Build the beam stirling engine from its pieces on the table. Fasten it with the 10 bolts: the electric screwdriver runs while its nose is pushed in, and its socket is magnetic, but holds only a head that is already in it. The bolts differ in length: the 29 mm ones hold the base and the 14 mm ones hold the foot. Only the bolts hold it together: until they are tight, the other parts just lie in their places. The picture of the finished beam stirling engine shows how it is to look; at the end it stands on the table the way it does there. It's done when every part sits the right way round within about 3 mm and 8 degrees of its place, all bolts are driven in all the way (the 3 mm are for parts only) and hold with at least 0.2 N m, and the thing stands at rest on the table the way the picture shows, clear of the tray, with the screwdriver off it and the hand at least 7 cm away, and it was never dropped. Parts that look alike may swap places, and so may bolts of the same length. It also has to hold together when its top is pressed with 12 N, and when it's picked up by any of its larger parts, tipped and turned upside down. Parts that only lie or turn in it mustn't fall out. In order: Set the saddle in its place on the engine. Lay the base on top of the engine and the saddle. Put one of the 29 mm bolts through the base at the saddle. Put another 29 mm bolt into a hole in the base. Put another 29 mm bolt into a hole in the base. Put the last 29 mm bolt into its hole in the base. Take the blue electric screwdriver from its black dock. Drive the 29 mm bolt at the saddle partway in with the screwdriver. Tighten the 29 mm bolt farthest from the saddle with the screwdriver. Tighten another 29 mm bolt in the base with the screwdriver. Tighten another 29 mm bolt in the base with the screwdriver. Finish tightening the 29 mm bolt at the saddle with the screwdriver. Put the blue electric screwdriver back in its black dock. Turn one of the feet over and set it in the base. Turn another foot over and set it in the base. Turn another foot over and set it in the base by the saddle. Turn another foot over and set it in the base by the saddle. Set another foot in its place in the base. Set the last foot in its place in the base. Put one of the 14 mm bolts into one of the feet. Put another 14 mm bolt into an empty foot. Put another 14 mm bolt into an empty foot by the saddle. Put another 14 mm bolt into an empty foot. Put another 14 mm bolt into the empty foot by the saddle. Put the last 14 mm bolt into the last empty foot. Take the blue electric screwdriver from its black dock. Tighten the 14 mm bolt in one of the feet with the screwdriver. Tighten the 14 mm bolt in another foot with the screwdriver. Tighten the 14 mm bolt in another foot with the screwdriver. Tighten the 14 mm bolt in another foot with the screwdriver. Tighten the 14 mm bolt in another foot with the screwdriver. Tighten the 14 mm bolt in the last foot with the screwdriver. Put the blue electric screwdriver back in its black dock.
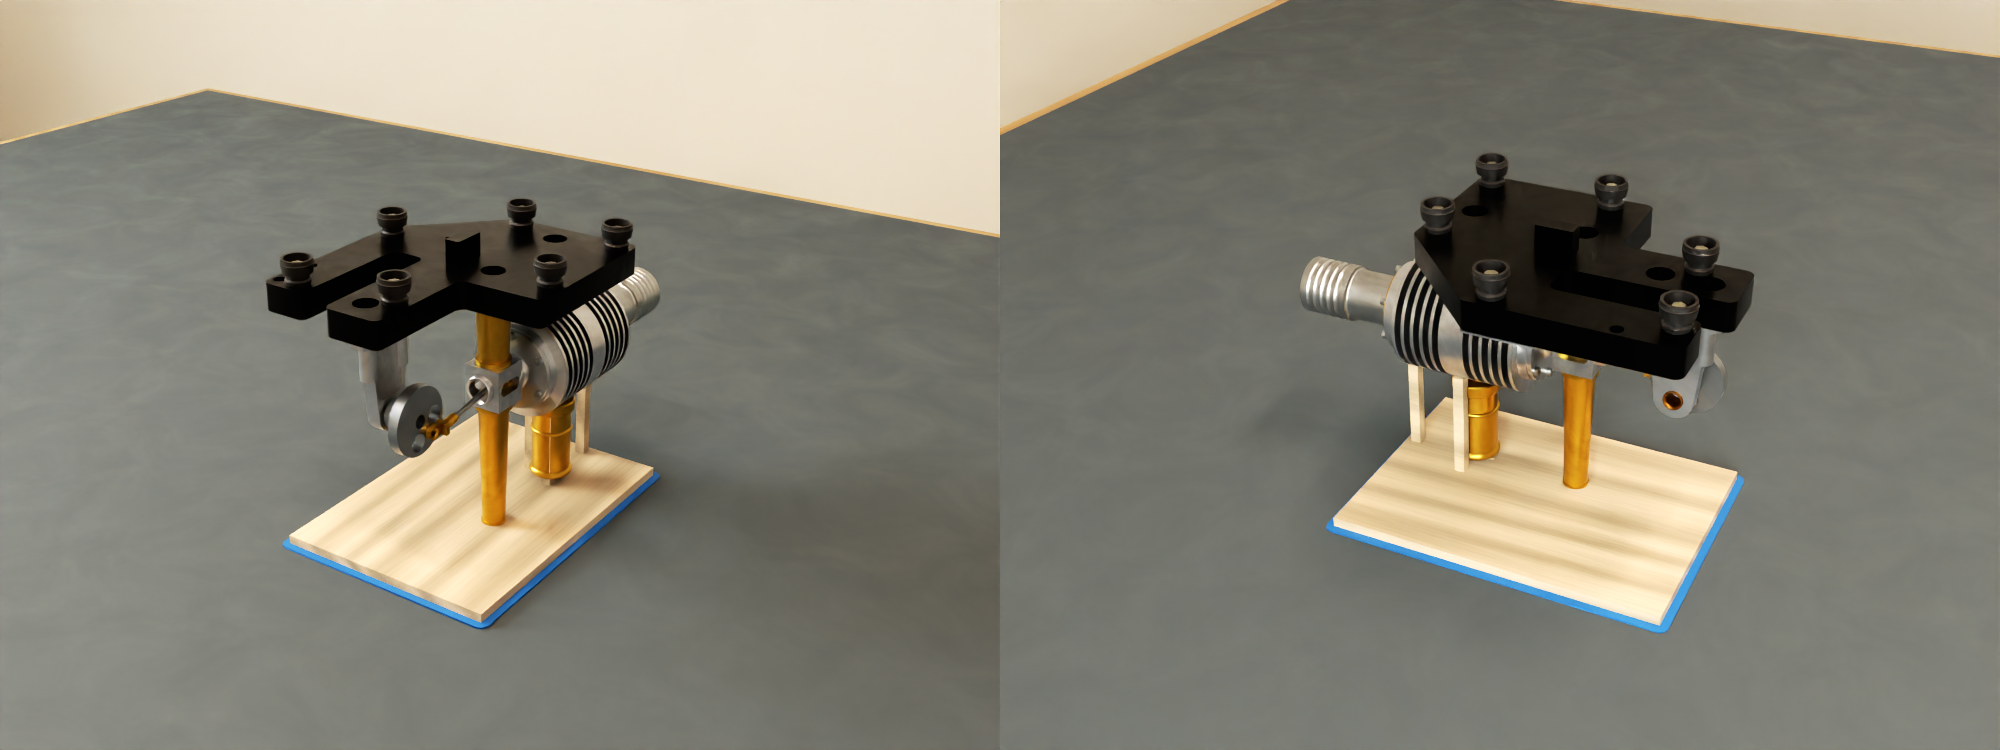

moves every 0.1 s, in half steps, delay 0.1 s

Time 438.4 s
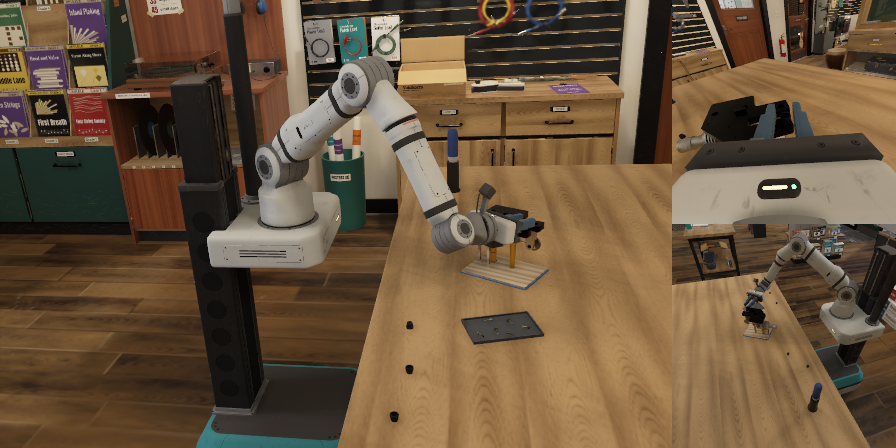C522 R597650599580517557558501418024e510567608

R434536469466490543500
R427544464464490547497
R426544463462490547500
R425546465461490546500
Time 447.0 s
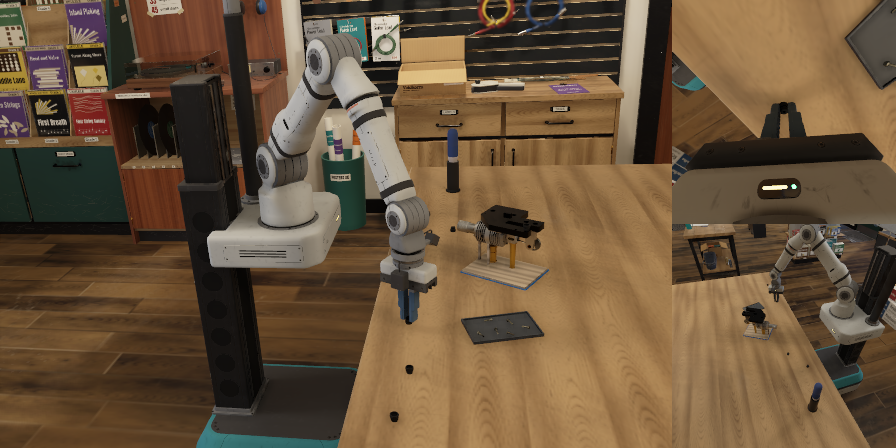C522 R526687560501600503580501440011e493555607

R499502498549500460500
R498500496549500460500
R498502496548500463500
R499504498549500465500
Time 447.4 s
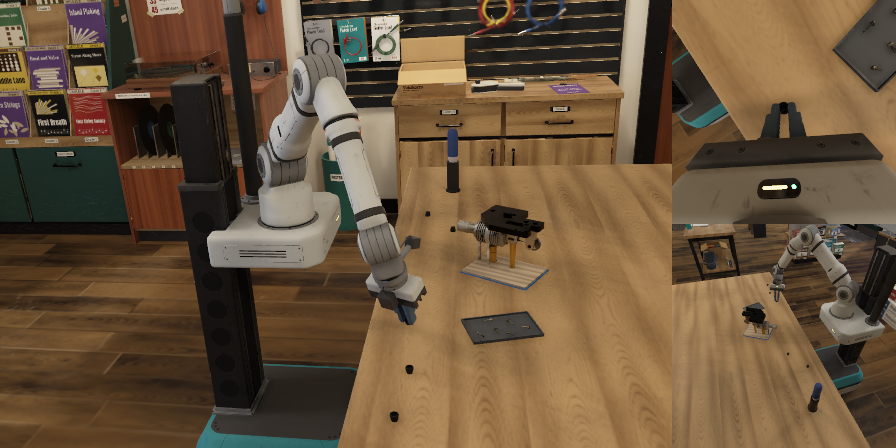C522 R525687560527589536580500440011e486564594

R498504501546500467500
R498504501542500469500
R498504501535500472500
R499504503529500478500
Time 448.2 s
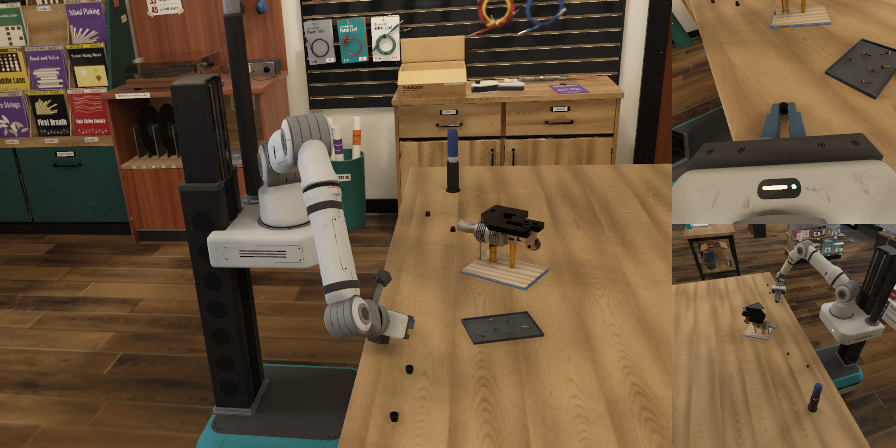C522 R525688560553548570580499440011e479590576

hold
hold
hold
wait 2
R500500500500500500514
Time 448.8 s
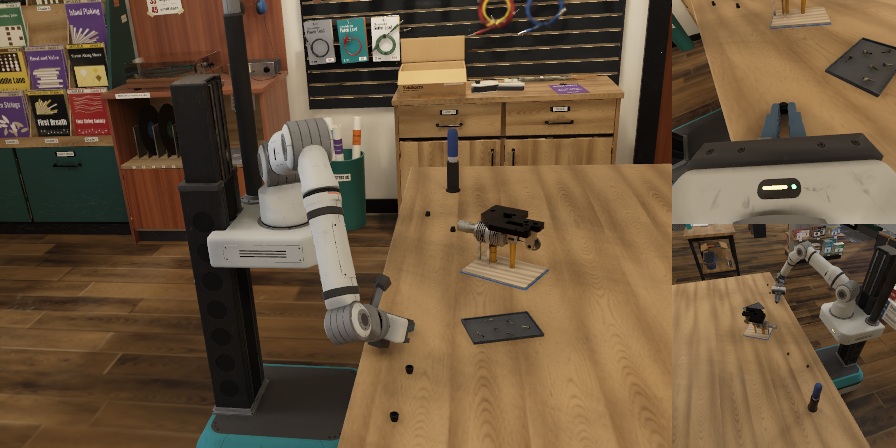C522 R525689560553547571580499440011e479591576

R500500500500500500513
hold
hold
hold
hold
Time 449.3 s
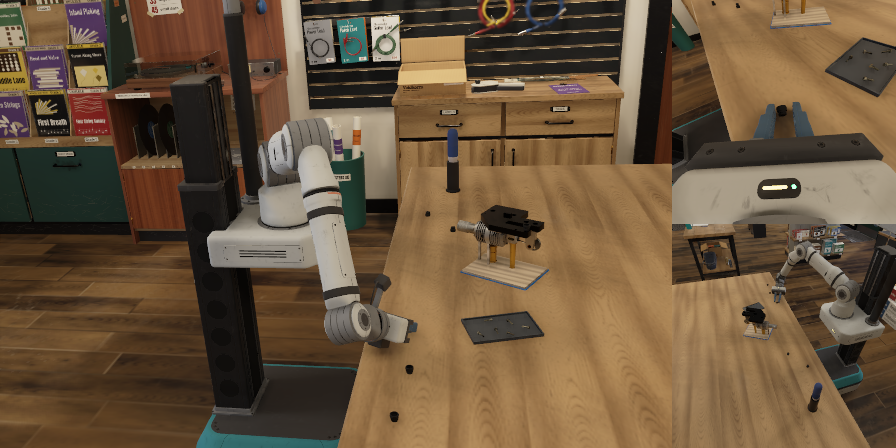C522 R525690560553547571580499440024e479591576

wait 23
R500492500
R501480502
R500470504492494506500
R500468509481488515500
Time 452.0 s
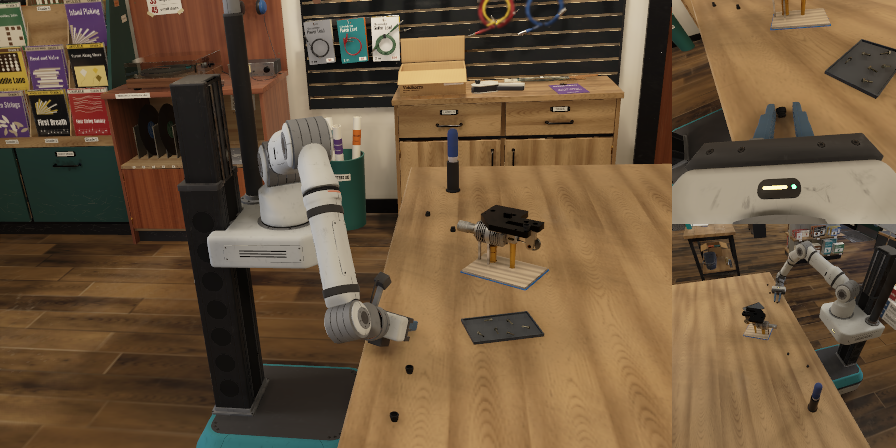C522 R525688560553547571580499440024e479590576

R503474510468486521500
R503484510458488527500
R502494508452490530500
R501500506451492531500
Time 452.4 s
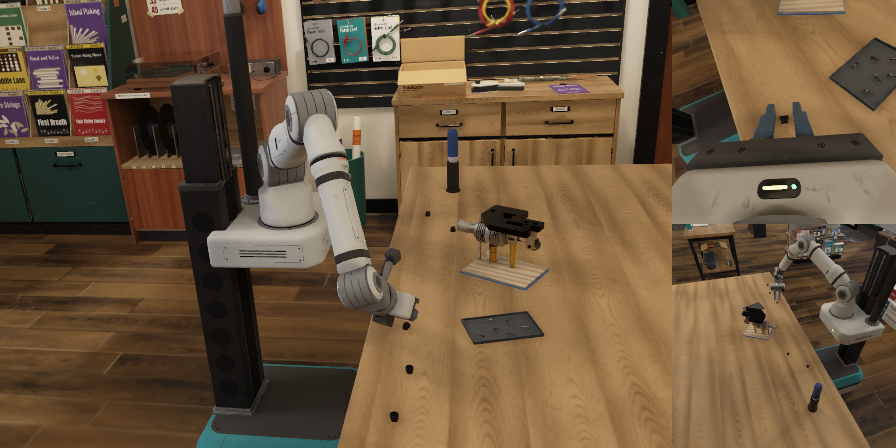C522 R525683562540567563585500447024e482576584

R499506503450494529500
R497508499452494528500
R496508497455496526500
R499510494459496522500
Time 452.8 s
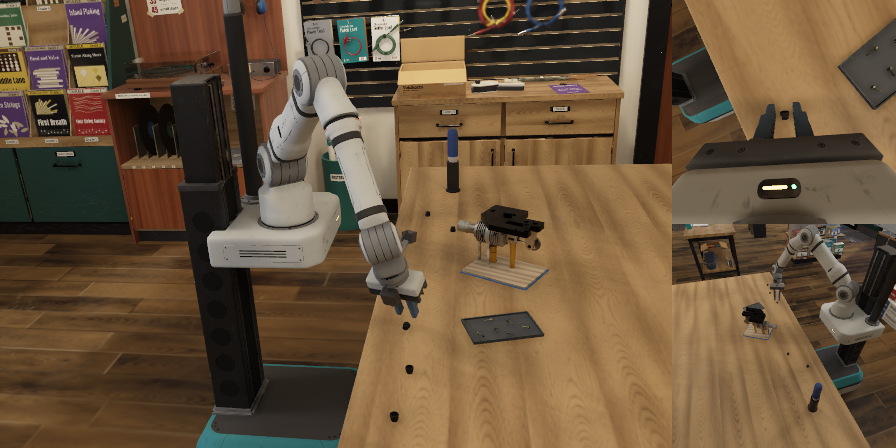C522 R525684562521591537587500451024e487562597

R500508496468496517500
R498506496475498513500
R498504496481500510500
R499504498486500508500
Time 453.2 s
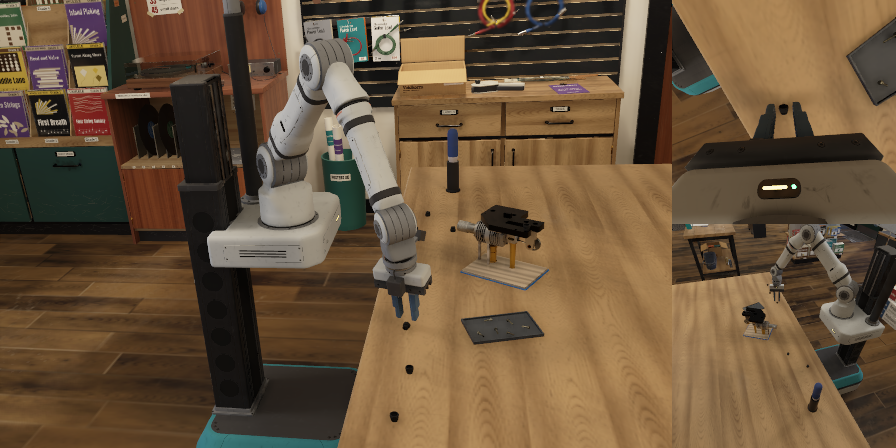C522 R525686561508599514588500453024e491556604

hold
hold
hold
hold
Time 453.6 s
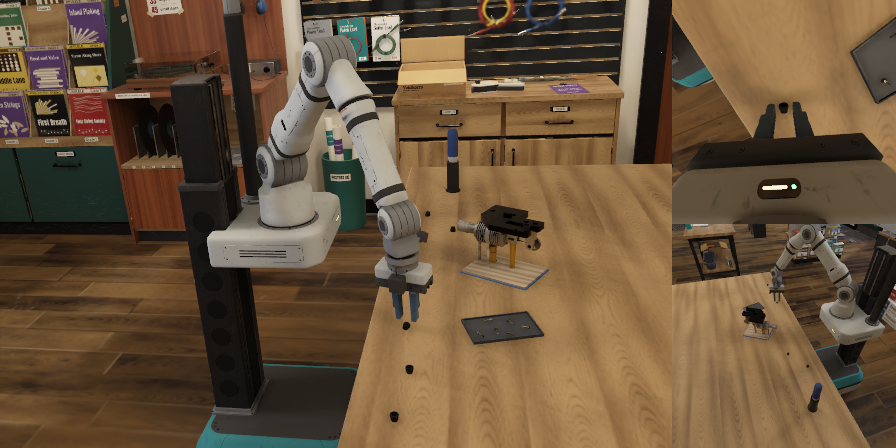C522 R525687561505600508588500453024e492556606

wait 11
R498504501
R497510499
R497516499498500501500
R497518499
R498518501
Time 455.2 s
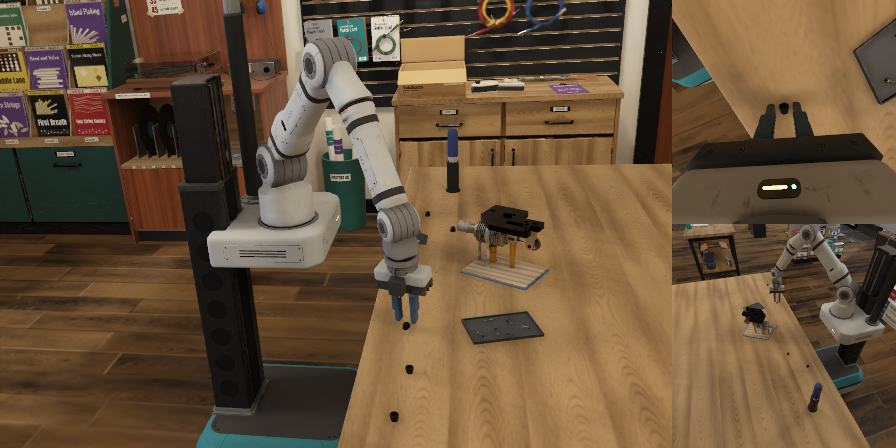C522 R525689561505600508588500453024e492556605

R498514501
R500510500
hold
hold
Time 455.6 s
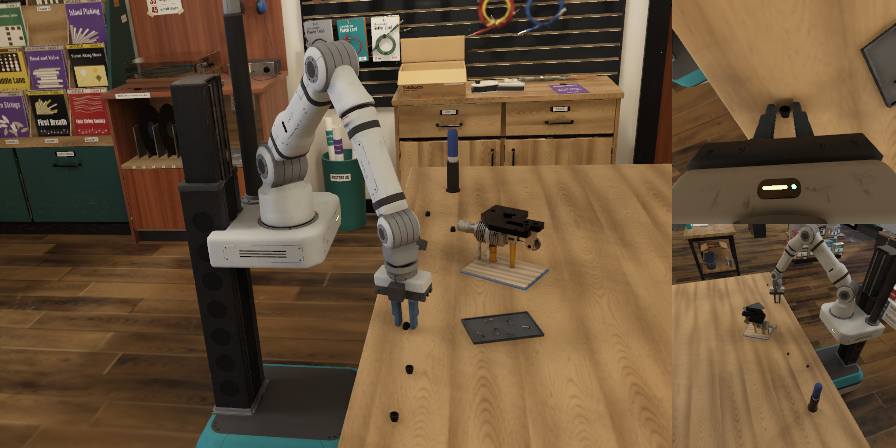C522 R524692561504600507588500453024e493558604

R500498500500500500476
hold
hold
hold
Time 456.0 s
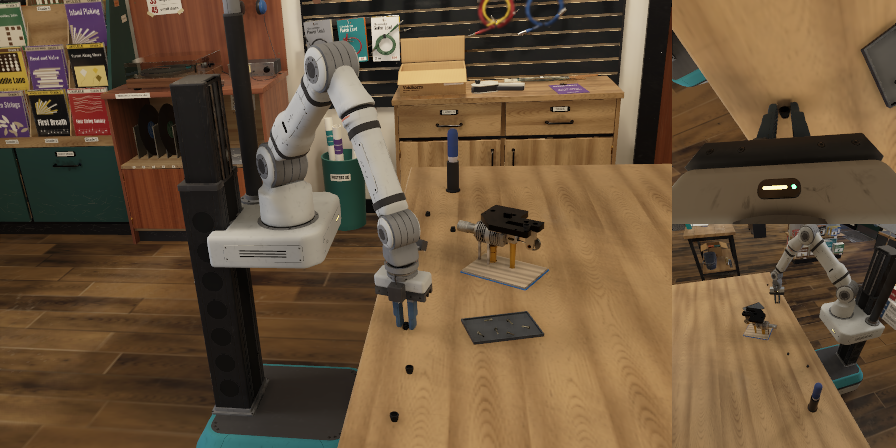C522 R524692561504600507588500453016e493558604

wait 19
R500496500
R500486500
R507472505504500498500
R522462520512500493500
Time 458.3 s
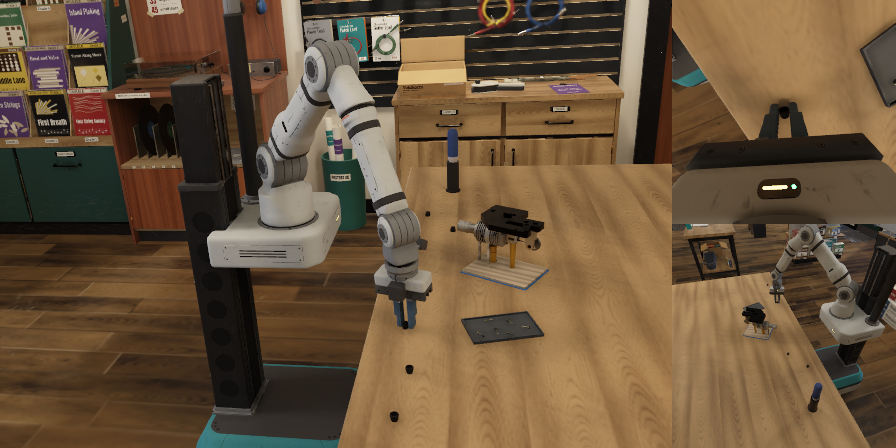C522 R524691561504600507588500453015e493557604

R543458538526502489500
R565452558538502482500
R581446572549502476500
R589442577553504472500
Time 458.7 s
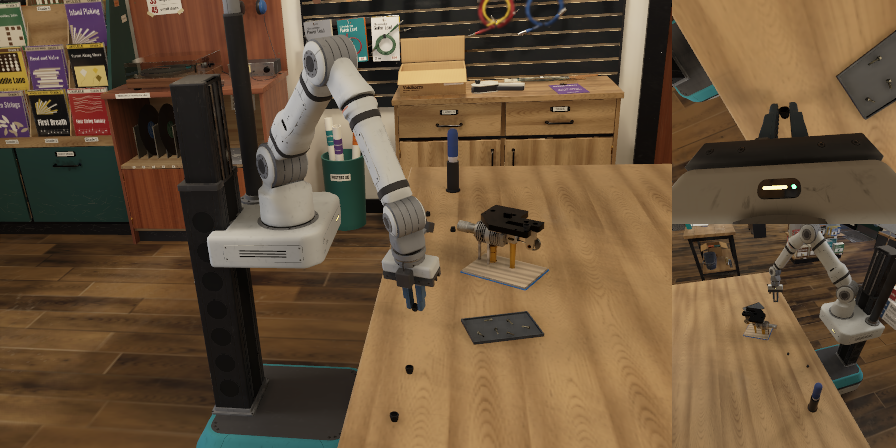C522 R532682568511597523588501452015e493555607

R591440576555504471500
R588442576556502473500
R586442577554502474500
R586442577554502474500
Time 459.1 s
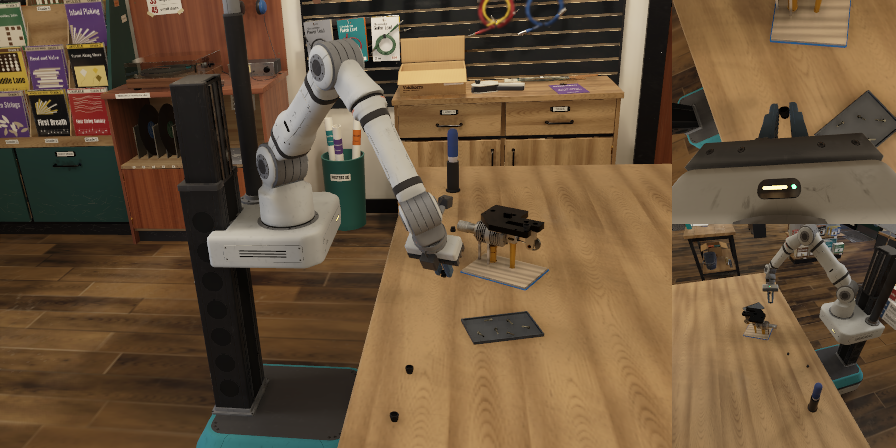C522 R550670584529579555587502451015e496558606

R586442577557502474500
R584442573555502475500
R580442569553502476500
R570446563547502477500
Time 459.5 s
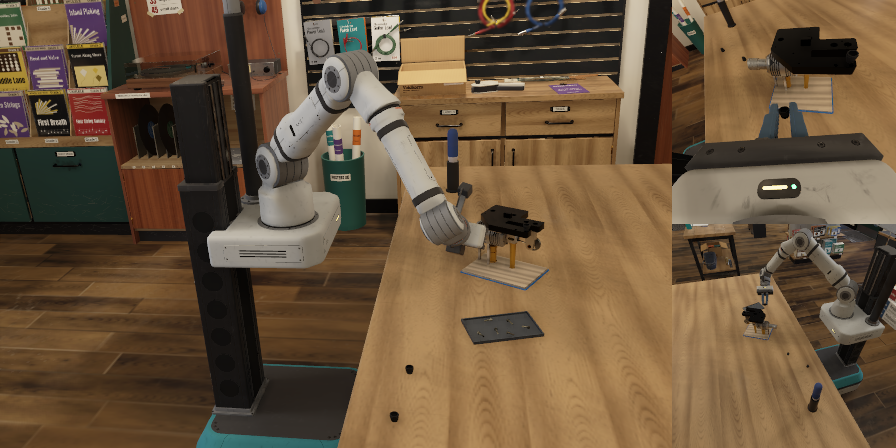C522 R568658599540547579588506452015e504564605

R557458551540502481500
R542476537529502487500
R527496522519500492500
R515510510509500495500
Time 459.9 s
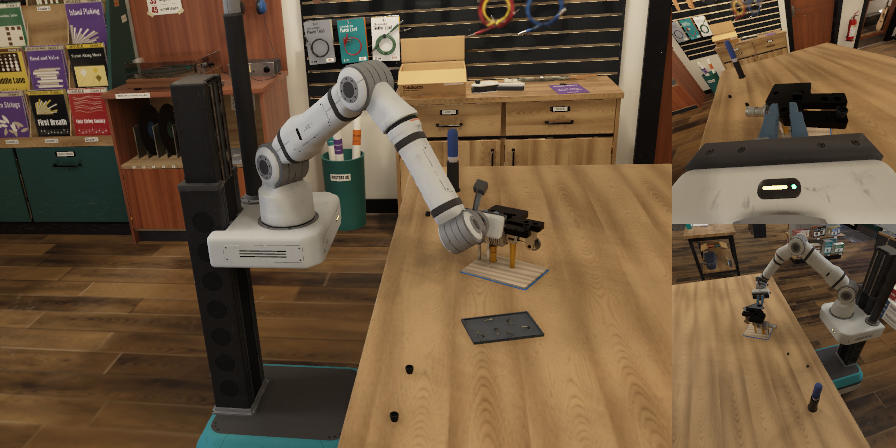C522 R580649610545519587588507453015e511570605

R505516502
R500508500
hold
hold
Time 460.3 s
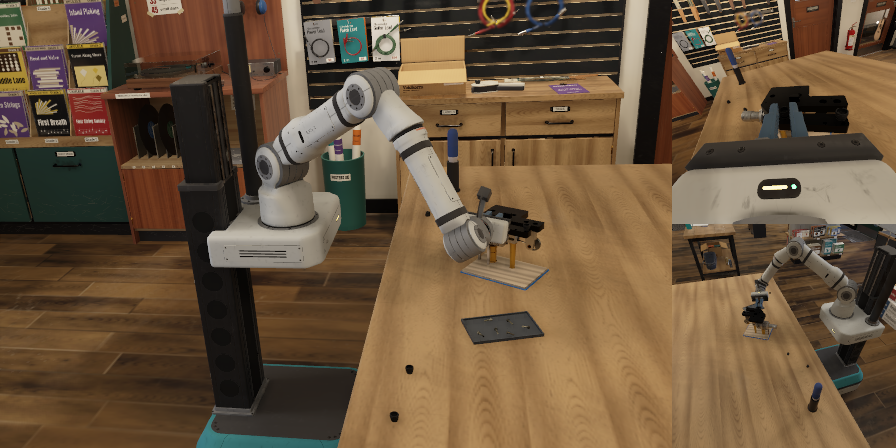C522 R582651611545514588588507453015e513573604

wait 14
R500500500
hold
hold
hold
hold
hold
R500502500
R498504501
hold
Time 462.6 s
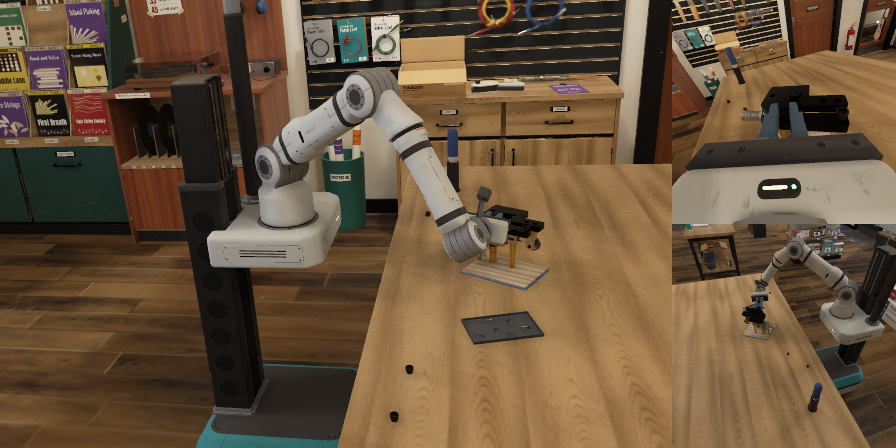C522 R582651611545514588588507453015e513573604

hold
R500502500
hold
R500502500
hold
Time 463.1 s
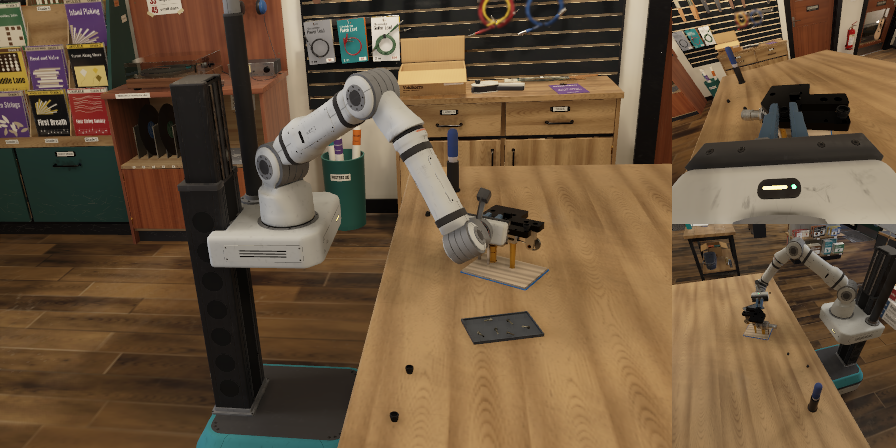C522 R582652611545514588588507453015e513574604

R500502500
hold
R500502500
R499502498
hold
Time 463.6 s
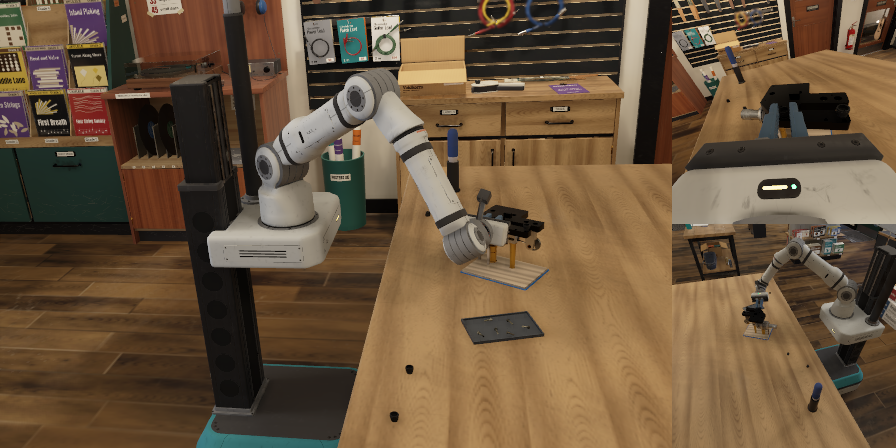C522 R582652611545514588588507453015e513574604

R498502501
hold
hold
R500502500
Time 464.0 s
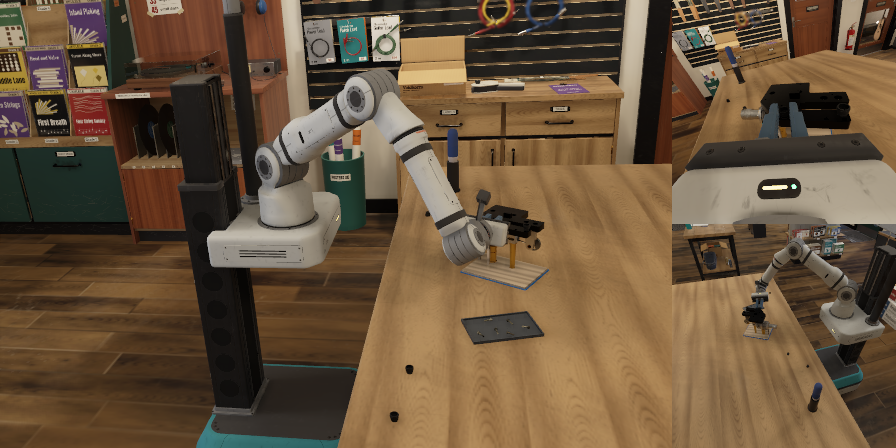C522 R581653611546514588588507453015e513574604

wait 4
R500502500500500500515
R500502500500500500509
hold
R500502500
hold
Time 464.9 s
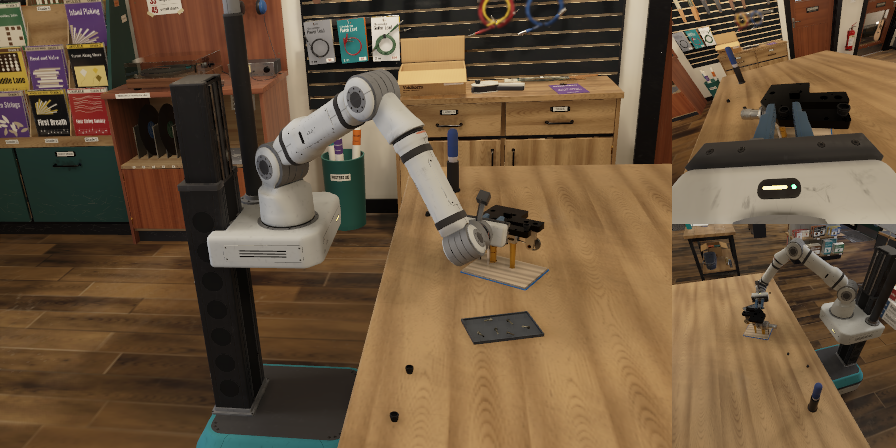C522 R581653611546514588588507453024e514575604

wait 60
R500496500
R498484501
R497472506496498502500
R495466516493494504500
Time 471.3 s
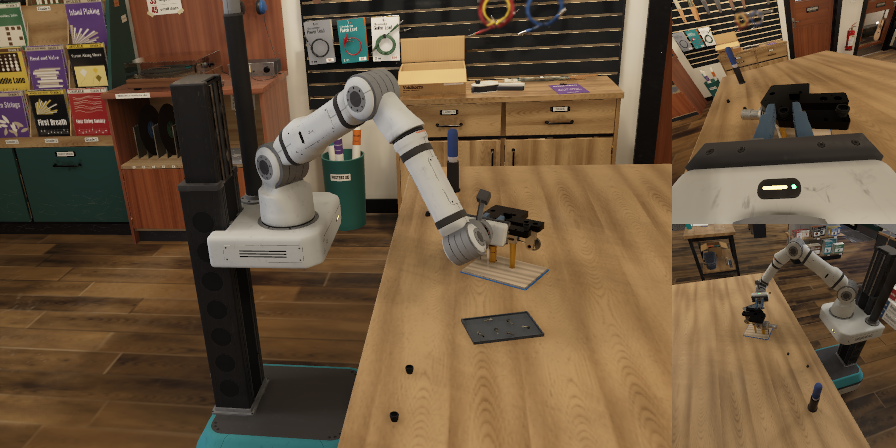C522 R582652611546514588588507453024e513574604

R493468533483488507500
R486478555468476512500
R480486574458468515504
R479494584453466514500
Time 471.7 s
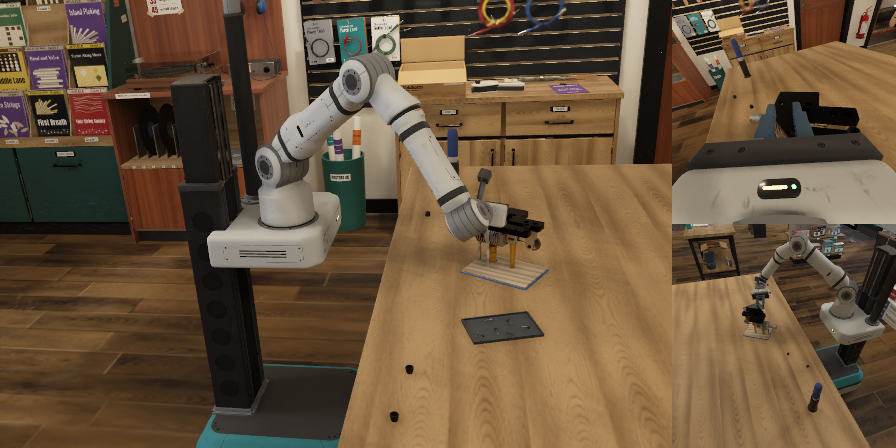C522 R580646618537527589592506460024e511565611

R479500584451466510500
R481506583450464508500
R481510580449464507497
R482514577450464504500
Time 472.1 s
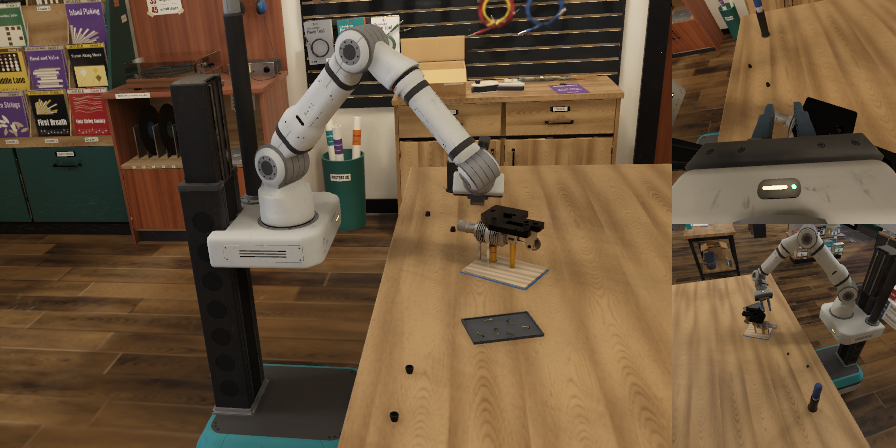C522 R575646635512558580598504482028e510552628

R483516575450464499500
R485522574451464497500
R486528571451464492500
R487530568451464490500
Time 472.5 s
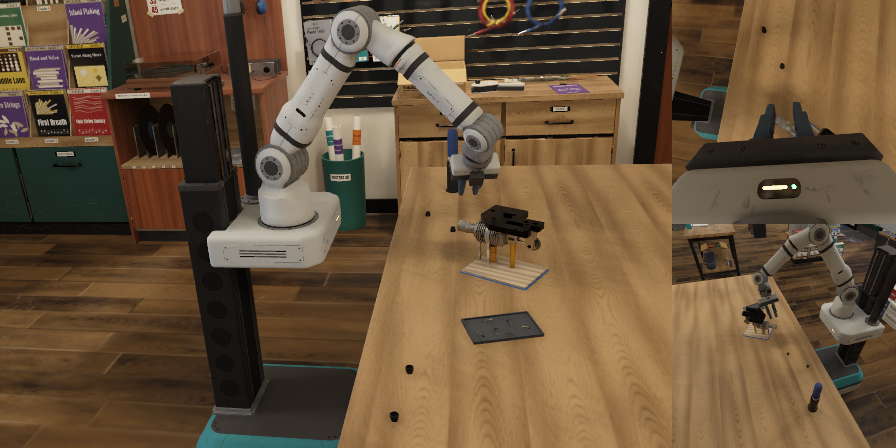C522 R572650651494583556600503506025e508544645

R487532566452464487500
R490538566454464486500
R492542566455464483500
R494544565455464479500
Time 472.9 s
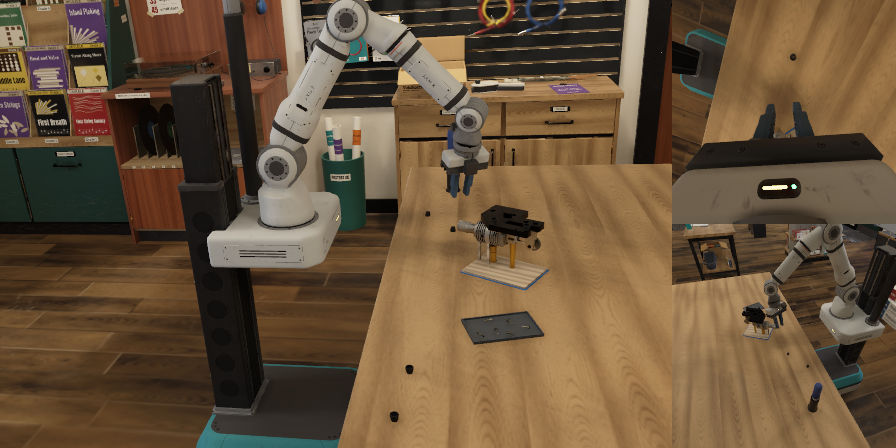C522 R569657665492597522595500531025e504539660

R493546560456464476500
R496548556456464473500
R499552550461466473500
R500552543466468475500
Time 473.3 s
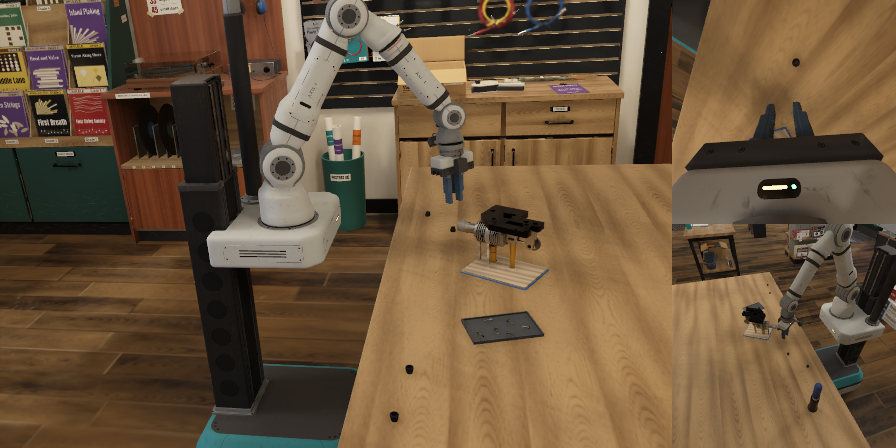C522 R568667677507599490584500554025e504539674

R501550536471472475500
R503544530473474476500
R503540528478476476500
R504538520485482481500
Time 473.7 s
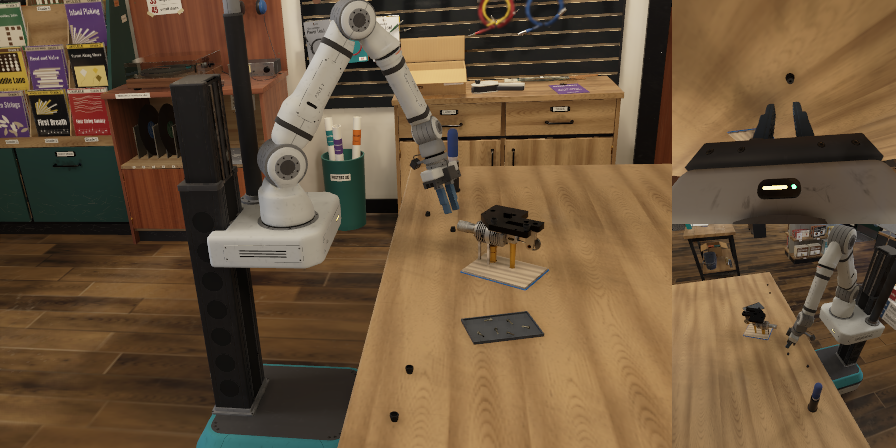C522 R568678685527592472571500571025e508543685

R503534514492490489500
R504528507
R502522504499498498500
R500512500
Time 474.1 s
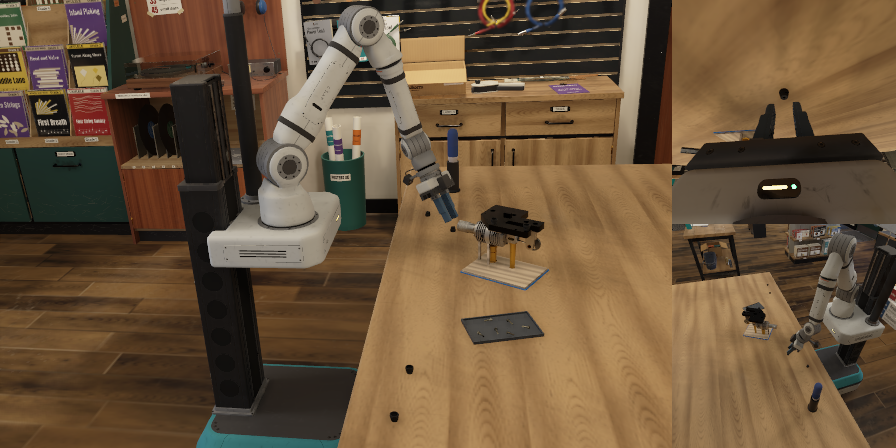C522 R568685688538587468564500577025e513548692

hold
hold
hold
hold
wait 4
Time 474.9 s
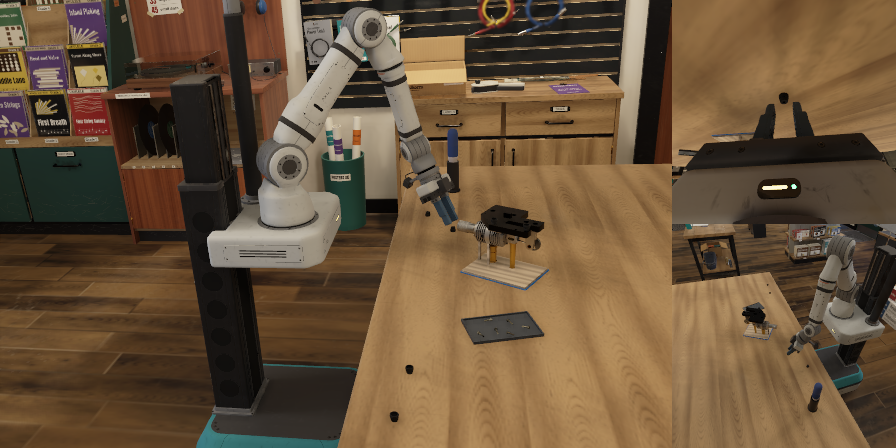C522 R568687688538587469564500577025e514549693

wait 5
R502506499
R502512499
R502518499
R502520499
R502516499
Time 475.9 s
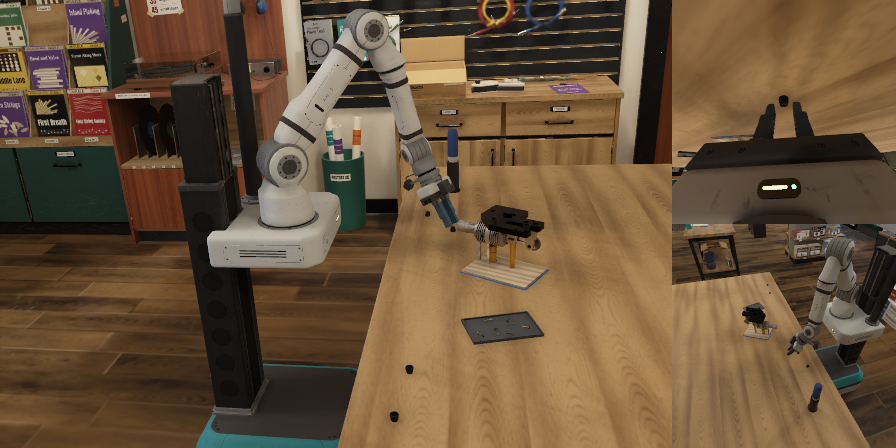C522 R569689688538587469564500577025e516550693

R503510501
R500506500
hold
hold
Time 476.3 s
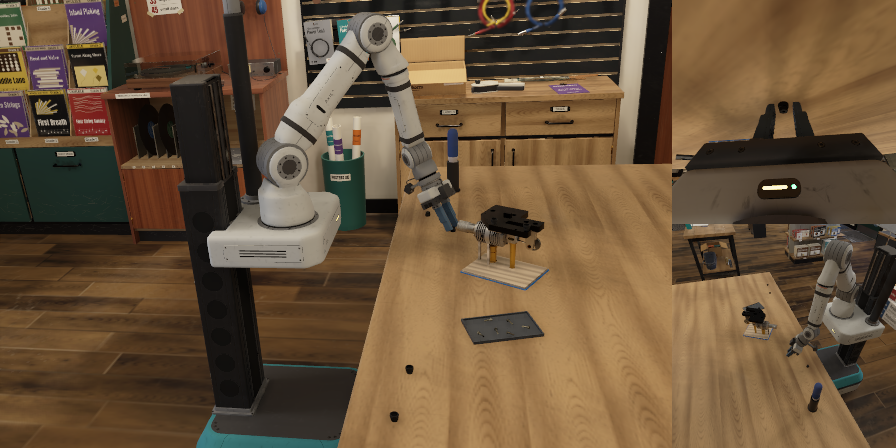C522 R569691688538587469564500577025e518552694

R500498500500502500500
R500498500500502500475
hold
hold
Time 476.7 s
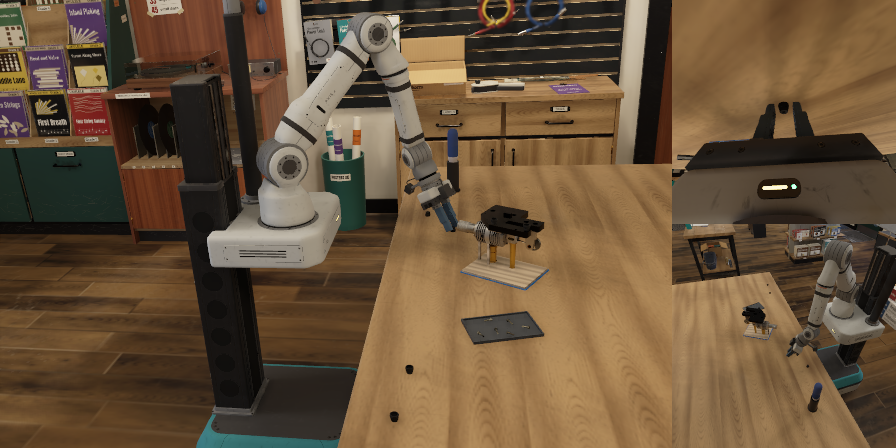C522 R569691688538587468564500576022e518552694

hold
hold
hold
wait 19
R502496499
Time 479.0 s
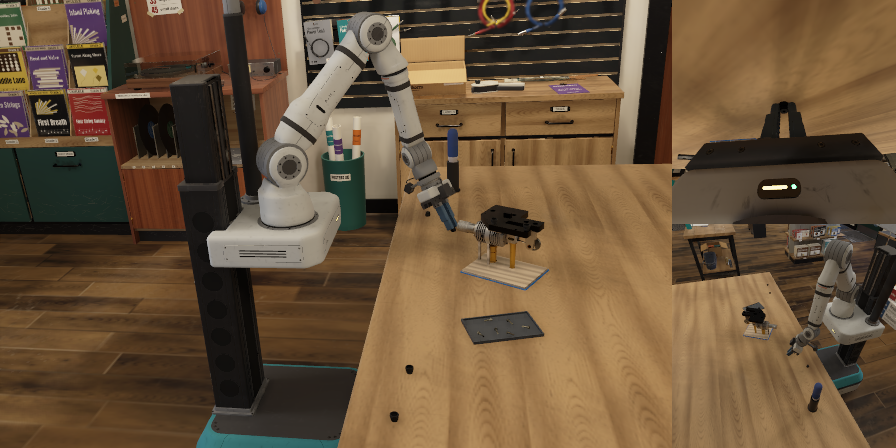C522 R569691688538587468564500576011e517552694

R502486499
R499482498506500506500
R497486499514500518500
R500492500519500524500
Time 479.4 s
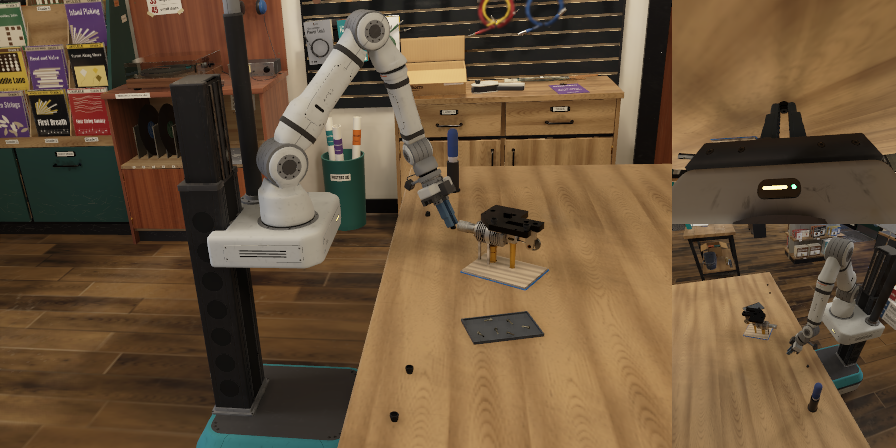C522 R569689688535589470564500576011e516550693

R501496502520500525500
R500496500519500524500
R499496498518500522500
R501498497521500523500
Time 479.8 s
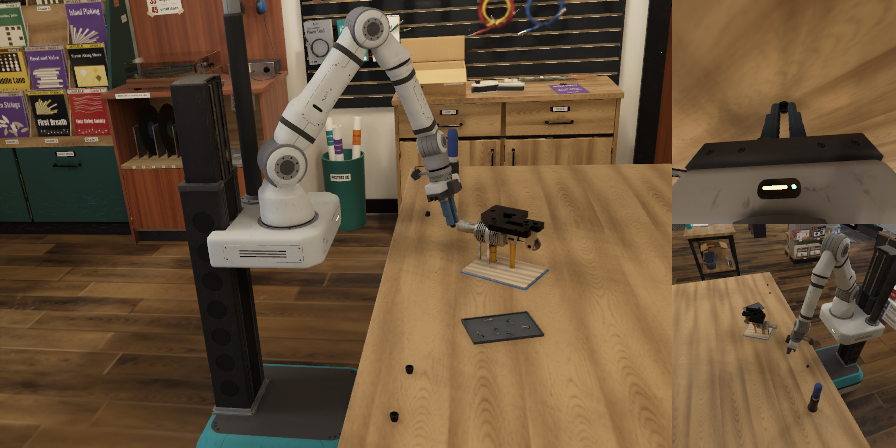C522 R569687688520597483565500576011e515548686

R502500499523498526500
R502502499526498532500
R503502501530500536500
R503502501535500540500
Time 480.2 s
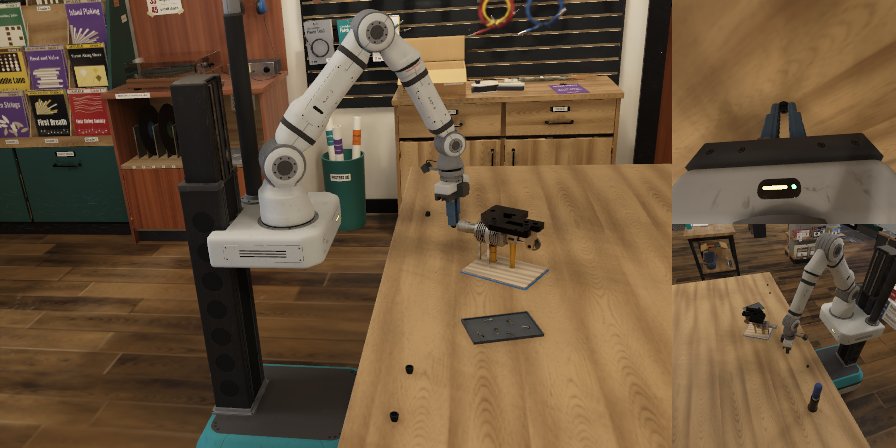C522 R569687688500600499564500577011e519550680

R504504498536500542500
R504502498539500543500
R502502499539500543500
R502502499537500544500
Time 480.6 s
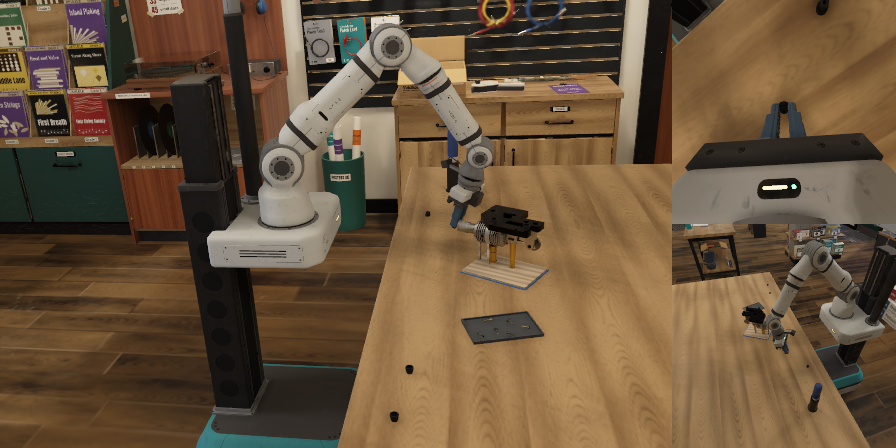C522 R570687687471593525564500576011e529558671

R500504500537500544500
R499504498536500542500
R499504498532500539500
R499504498528500535500
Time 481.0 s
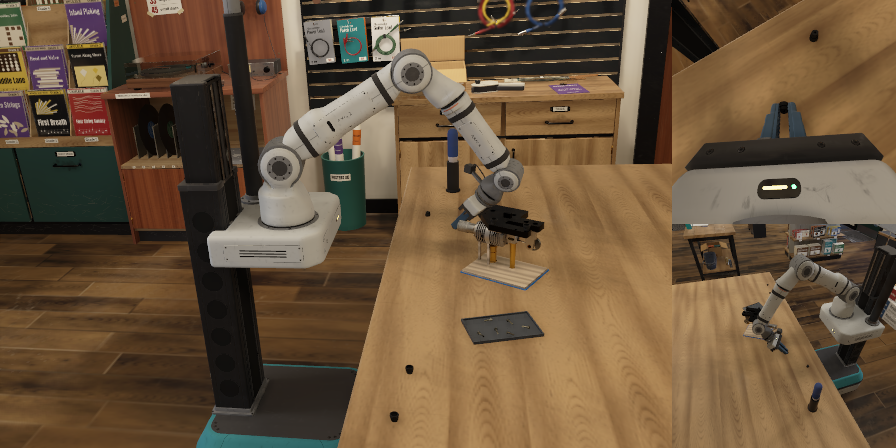C522 R570688687446571546564499576011e540573664

R498504501525500530500
R497504499519500524500
R498504501514500518500
R500506500508500511500
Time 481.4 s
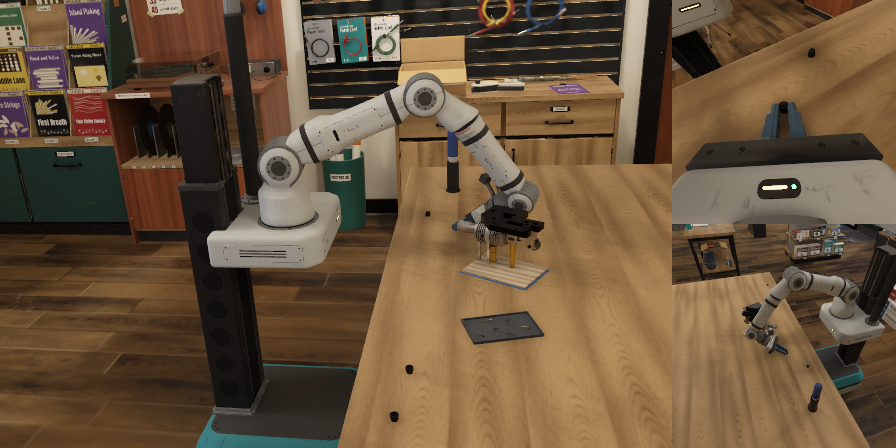C522 R570688687434551555564500577011e548588659

R500510500
R500510500
hold
hold
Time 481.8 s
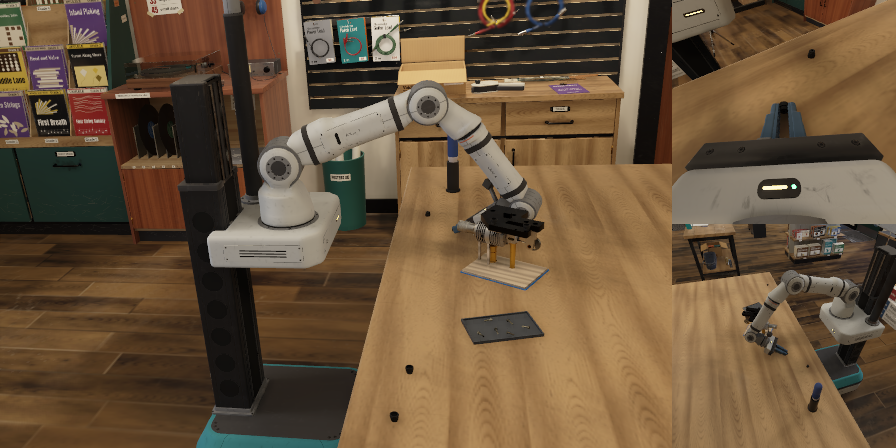C522 R570690687432547557564500577011e549593659

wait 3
R500502500500500500515
R500502500500500500513
hold
R501500502
hold
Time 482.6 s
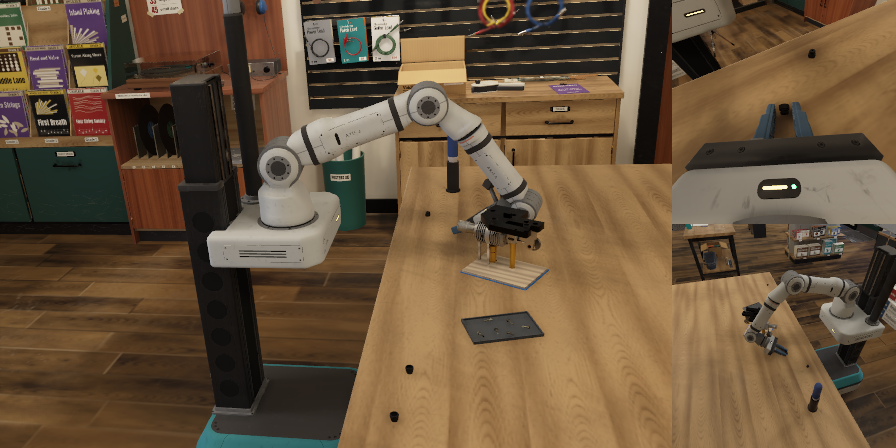C522 R570690687432547557564500577024e550593659

hold
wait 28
R498498501
R498488501
R500478500498500496500
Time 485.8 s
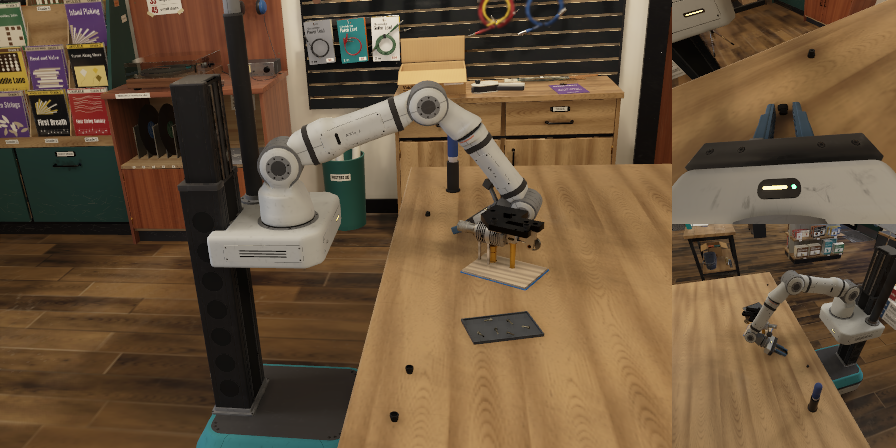C522 R571690687432547557564500577024e549593659

R502478499491498487500
R503480501481498476500
R503478501471498466500
R500474500466498457500
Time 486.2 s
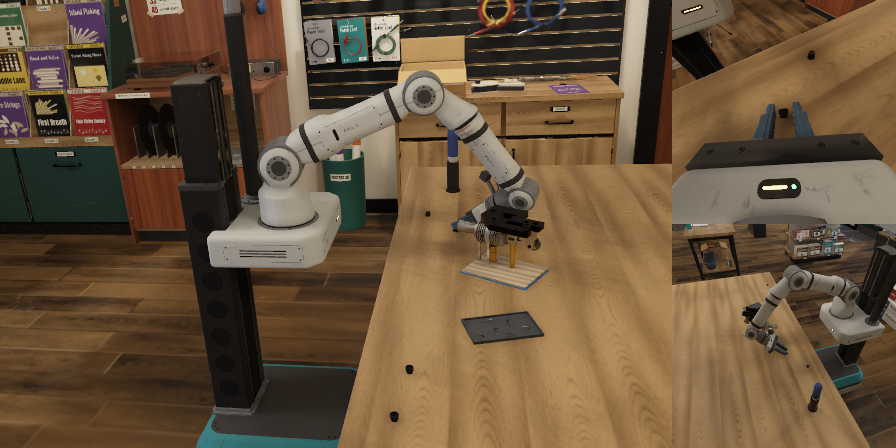C522 R571686687436556553564500577024e546585660

R497470499464498453500
R495472503465498455500
R492486506464496458500
R490504507465496460500
